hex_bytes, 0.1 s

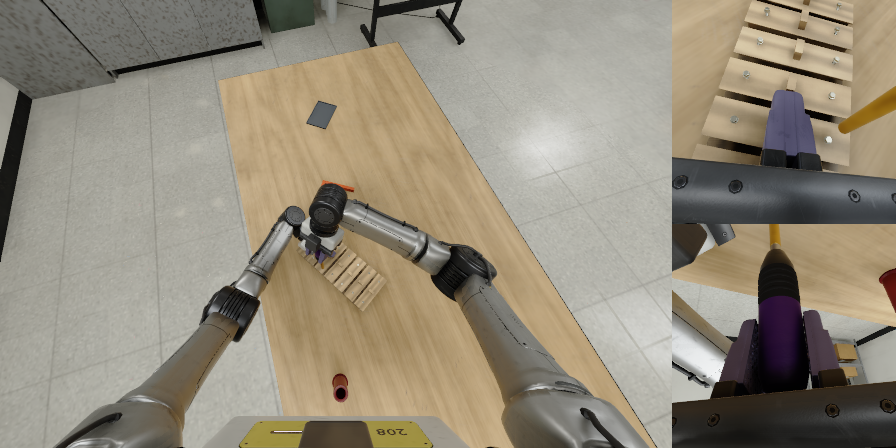R -50 626 166, -20 91 -36, 83 -4 -56, 32. L -19 791 206, 73 43 -53, -59 1 -81, 0. Base. Head 0 69. Camera 1614, 0 93 37, 100 0 0

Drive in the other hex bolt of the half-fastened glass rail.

800800800800800800FEC800800800800800800FFF800800800800800
